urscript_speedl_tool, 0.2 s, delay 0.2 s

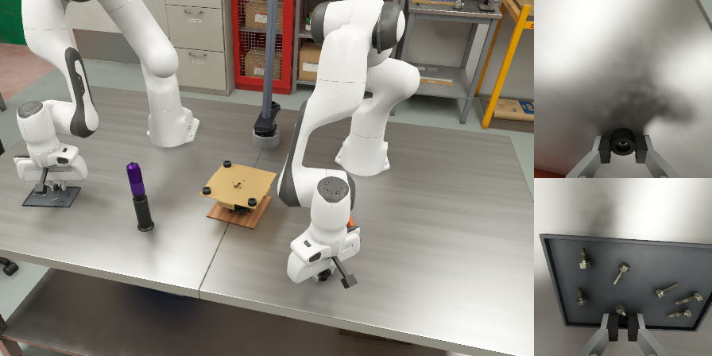R -660 876 1098, 0 100 0, -100 0 -2, 9. L 148 878 748, 0 100 0, -86 0 -52, 24. Camera 1653, 0 61 80, 100 -1 0

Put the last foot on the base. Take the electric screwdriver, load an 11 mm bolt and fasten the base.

speedl(in_tool([0.000, 0.000, 0.000, 0.00, 0.00, 0.00]), a=5) # right
rq_move(255) # right
speedl(in_tool([0.000, 0.000, 0.000, 0.00, 0.00, 0.00]), a=5) # left
rq_move(255) # left
